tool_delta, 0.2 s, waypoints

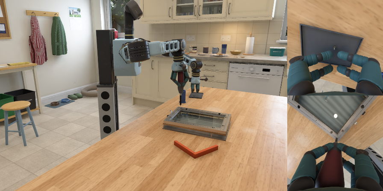R 208 294 1229, 11 99 2, -98 11 -19, 6, tips 19 -10 129, 19 12 128, -19 9 128, -19 -11 129. L 388 464 1626, -1 100 0, -13 0 -99, 8, tips 19 12 109, 19 -12 109, -19 -12 109, -19 12 109. Base. Camera 485, 0 28 96, 100 1 0

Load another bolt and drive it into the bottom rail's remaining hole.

R527523500497502508494t498508497i502481490m502487494r502522486 L500500500500500500499t500500500i500500501m500500500r500499499 B500500500
